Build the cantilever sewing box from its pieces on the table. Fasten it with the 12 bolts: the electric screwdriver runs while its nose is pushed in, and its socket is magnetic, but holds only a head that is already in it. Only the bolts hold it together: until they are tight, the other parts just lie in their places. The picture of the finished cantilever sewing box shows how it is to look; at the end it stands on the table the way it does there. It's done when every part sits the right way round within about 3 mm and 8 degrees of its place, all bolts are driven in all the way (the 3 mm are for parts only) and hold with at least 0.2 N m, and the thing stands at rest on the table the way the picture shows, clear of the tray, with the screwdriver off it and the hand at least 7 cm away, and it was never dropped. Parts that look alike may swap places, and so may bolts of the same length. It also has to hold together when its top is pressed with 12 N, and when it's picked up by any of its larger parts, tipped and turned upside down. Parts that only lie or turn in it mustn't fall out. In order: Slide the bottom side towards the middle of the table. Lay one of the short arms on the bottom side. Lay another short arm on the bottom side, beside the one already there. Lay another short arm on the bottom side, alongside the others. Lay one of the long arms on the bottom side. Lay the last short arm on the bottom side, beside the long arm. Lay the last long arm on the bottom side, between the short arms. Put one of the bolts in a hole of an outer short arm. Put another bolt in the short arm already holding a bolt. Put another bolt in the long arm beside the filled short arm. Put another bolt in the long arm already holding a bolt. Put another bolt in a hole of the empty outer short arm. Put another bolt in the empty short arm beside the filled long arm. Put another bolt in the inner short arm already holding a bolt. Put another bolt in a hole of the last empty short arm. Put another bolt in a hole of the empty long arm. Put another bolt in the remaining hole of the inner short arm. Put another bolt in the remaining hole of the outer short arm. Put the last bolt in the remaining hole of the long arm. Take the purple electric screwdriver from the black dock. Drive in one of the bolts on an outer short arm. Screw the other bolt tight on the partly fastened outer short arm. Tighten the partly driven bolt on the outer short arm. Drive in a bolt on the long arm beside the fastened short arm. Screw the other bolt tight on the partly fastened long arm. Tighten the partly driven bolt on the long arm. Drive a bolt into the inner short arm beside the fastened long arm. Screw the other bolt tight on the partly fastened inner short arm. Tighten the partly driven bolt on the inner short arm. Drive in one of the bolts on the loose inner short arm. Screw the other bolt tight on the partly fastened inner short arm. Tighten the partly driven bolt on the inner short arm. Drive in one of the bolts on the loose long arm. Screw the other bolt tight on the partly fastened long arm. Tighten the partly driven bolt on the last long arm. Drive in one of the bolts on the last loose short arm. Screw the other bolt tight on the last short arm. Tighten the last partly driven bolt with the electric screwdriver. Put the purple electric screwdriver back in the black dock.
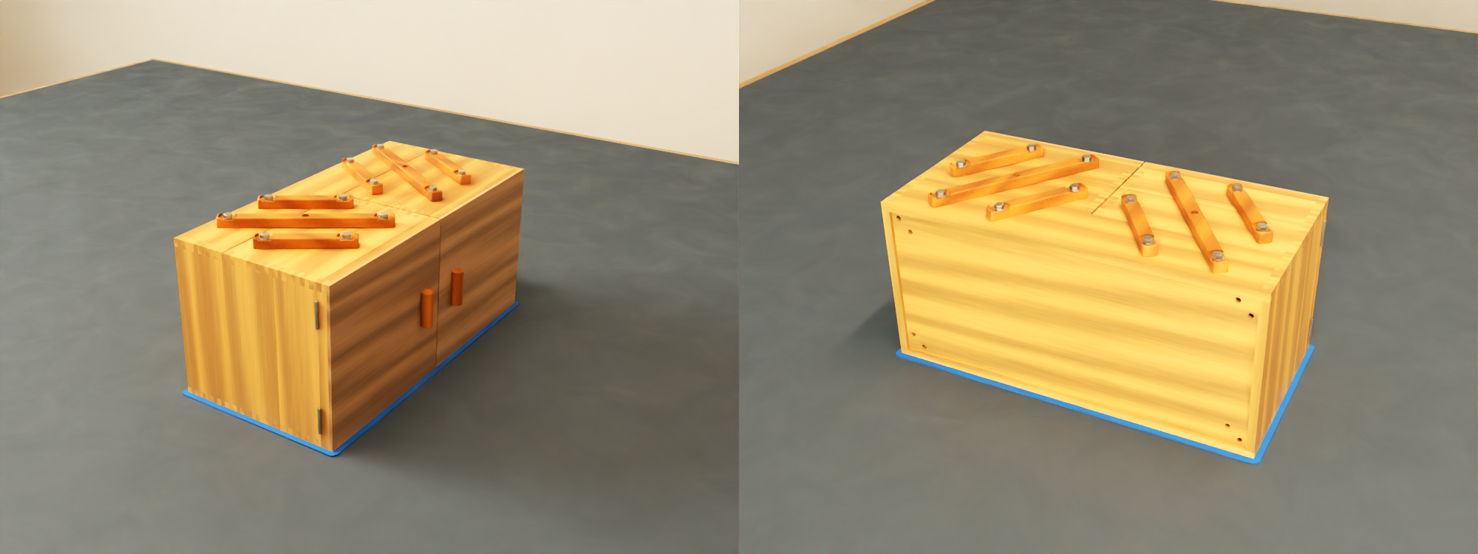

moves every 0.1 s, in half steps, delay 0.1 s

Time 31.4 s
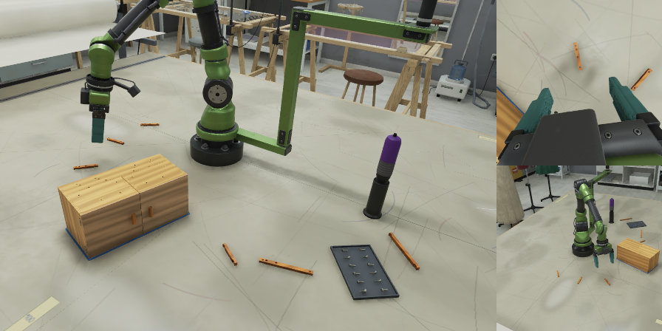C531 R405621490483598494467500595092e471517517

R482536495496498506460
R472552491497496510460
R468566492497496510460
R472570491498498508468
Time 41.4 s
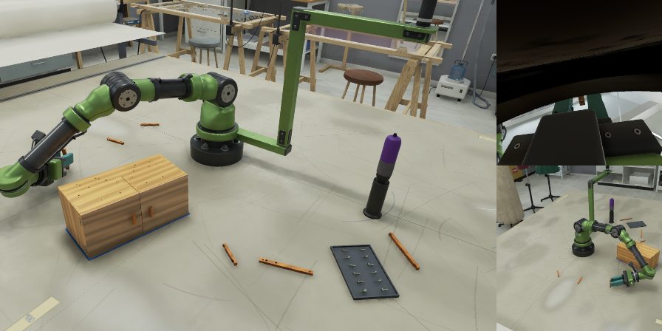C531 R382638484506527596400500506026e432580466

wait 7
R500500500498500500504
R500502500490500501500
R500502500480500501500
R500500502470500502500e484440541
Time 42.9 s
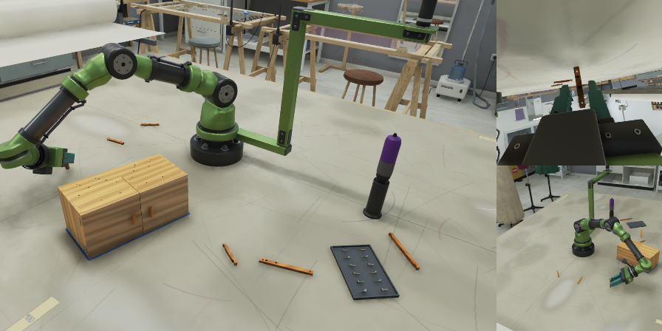C531 R382638484505555583400500506034e429565476

R500502498458500502503
R500500500458500502500
R500500502458502502500
R500502502458502502500
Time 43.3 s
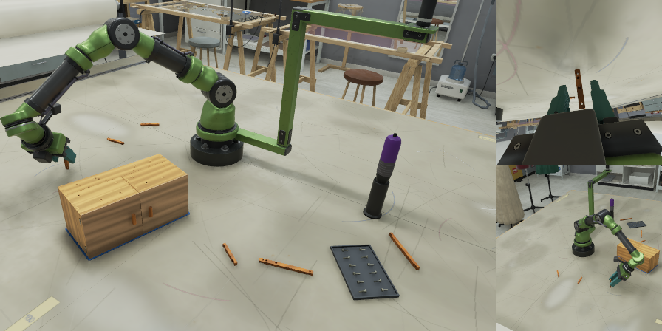C531 R382638484504578562400500506037e429552489

R500502502458500502504
R498502500458500502500e506464574
R498502500458500502500
R498502500458500502500e515470561
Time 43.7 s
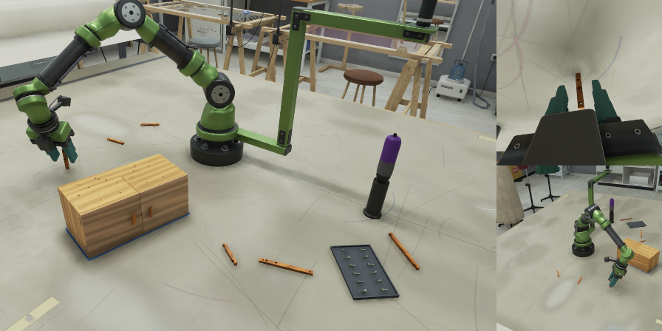C531 R382639484502593535400500506041e430543503

R500502502458500502500e522470547
R500502502458500502500e524472539
R500502502460500504500e522478537
R500502500460500504500e516484539
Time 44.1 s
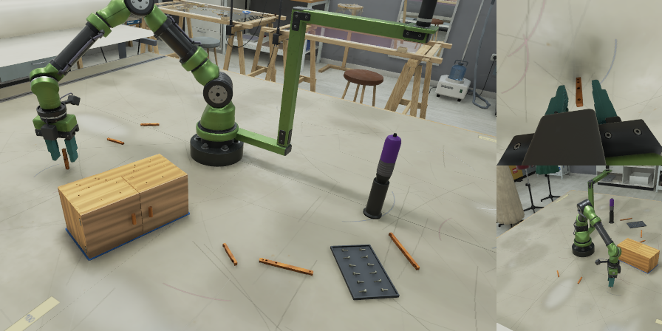C531 R382639484500600505400500506041e434536514

R502504500458500502503e514488535
R502504502458500500500
R502504502458500502496
R502504502458500502500
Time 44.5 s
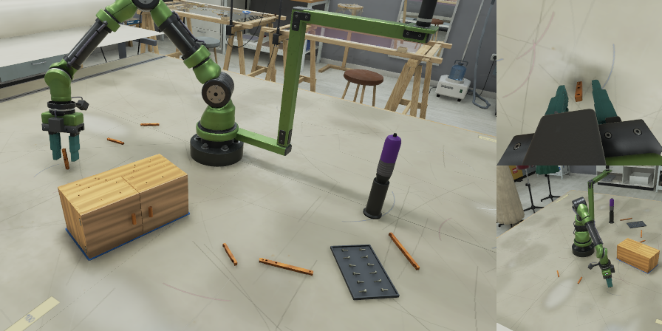C531 R382640484499597476400500506041e437534522

R500504502458500502496
R500502500458500502500
R500502500458500502496
R498504500458500502496
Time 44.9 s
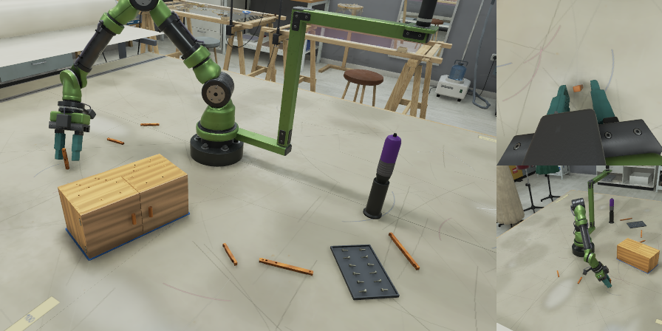C531 R382641485497585448400500506039e436534523

R498504500458500504496
R500502502458500504500
R500500502464500504496e470532500
R498500500472500503500e476526497
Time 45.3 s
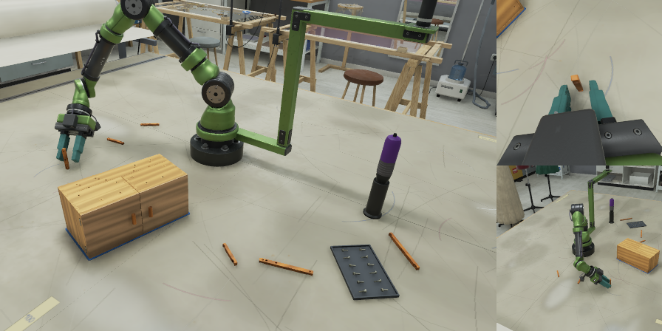C531 R382641486495566425400500507034e431539525

R500500498482500501496
hold
R500498500
R500498500500498502496
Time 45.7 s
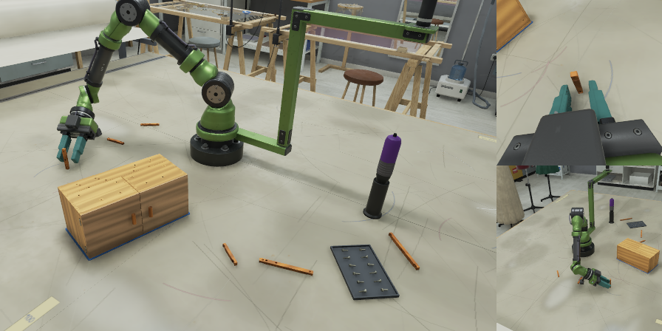C531 R382641485494557418400500507032e427543525

hold
R500500500500500500500
hold
hold
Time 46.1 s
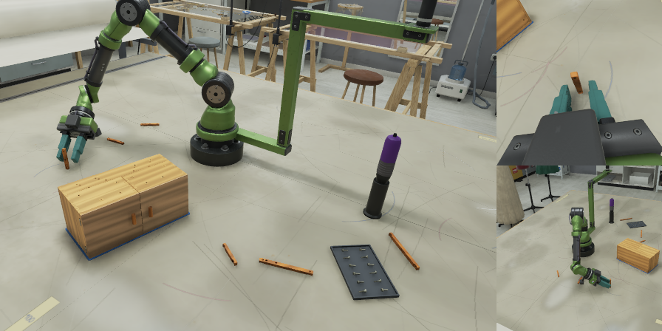C531 R382641485495557418400499506027e427543526

R500500500500500500497
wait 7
R500500500500500500495
Re499500488
R502502500
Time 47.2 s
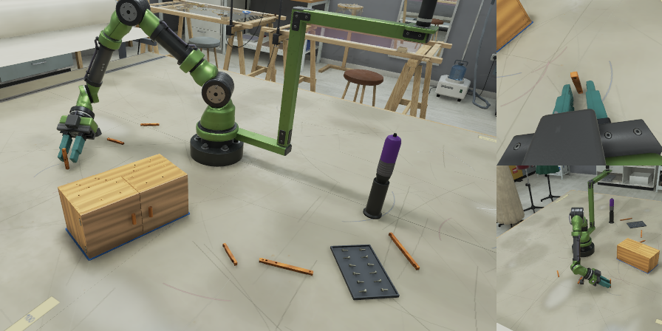C531 R382641485495557418400500506024e427543526

hold
R500500500500500500497
hold
R500500500500500500495
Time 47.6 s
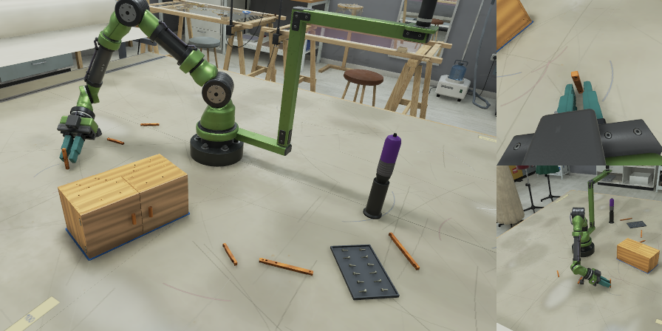C531 R382641485495557418400499506016e427543524

R500500500
R500500500500500500497
hold
R500500500500500500497
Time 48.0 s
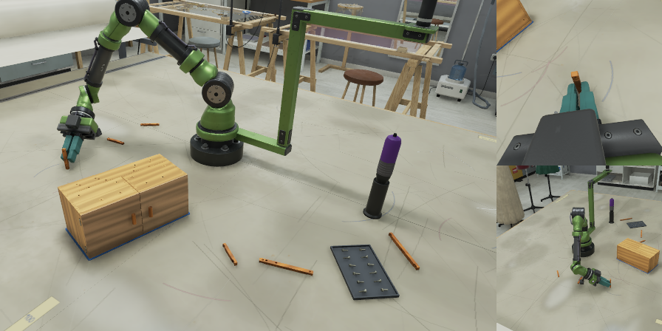C531 R382641485495557418400499506008e427543524

hold
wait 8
R500498500502500500500
R502484498504500500500e511486477
R508468492508500500500
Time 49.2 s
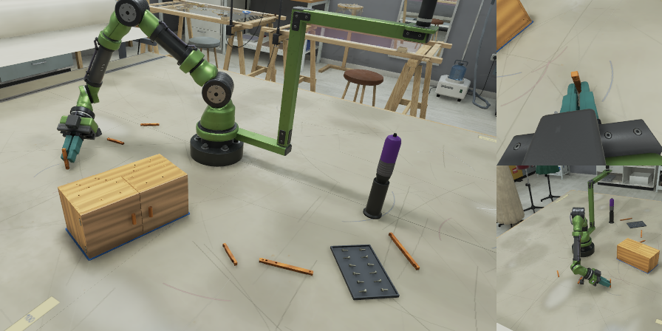C531 R382641485495557418400499506008e427543524

R521458479518498499500e546454454
R536458468528496499500
R544460454536494498500
R545464448540494498500
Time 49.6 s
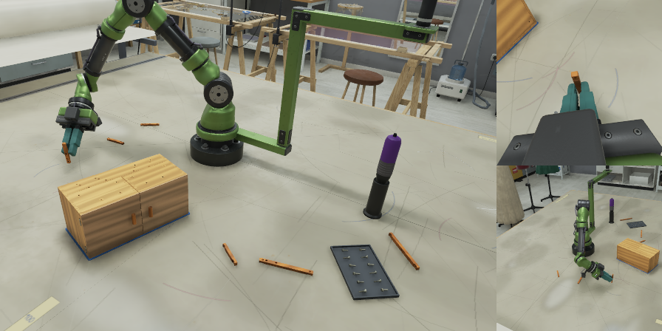C531 R387633481496567426400499505008e437534515

R547470448540494498500
R548474450540494498500
R550472449542496500500
R550468449542496500500
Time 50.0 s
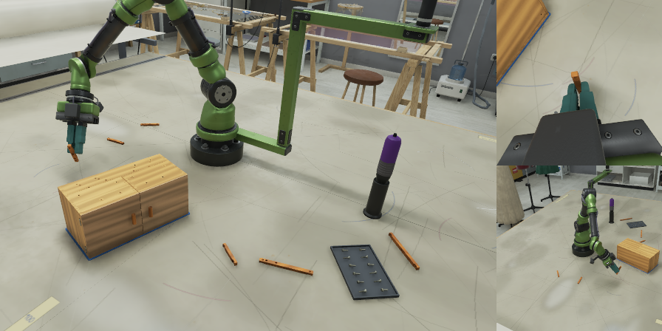C531 R397627470500586449400500500008e454524505

R554470451542496500500
R558470453542494500500
R560472457542494500500
R558472461542496502500
